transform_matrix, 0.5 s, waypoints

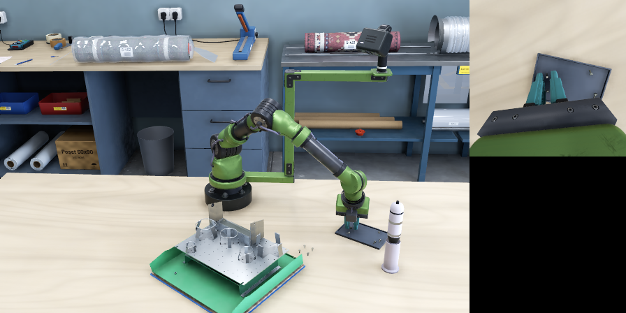R 177 418 26, -41 6 -91, 16 99 0, 15. Camera 1553 246 907, -90 -13 -42, -12 99 -4
matrix: -0.899 0.157 -0.410 0.177 0.143 0.988 0.064 0.418 0.415 -0.001 -0.910 0.026; gripper: 0.015

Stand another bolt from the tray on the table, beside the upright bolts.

matrix: -0.512 0.143 -0.847 0.174 0.072 0.990 0.124 0.419 0.856 0.002 -0.517 0.031
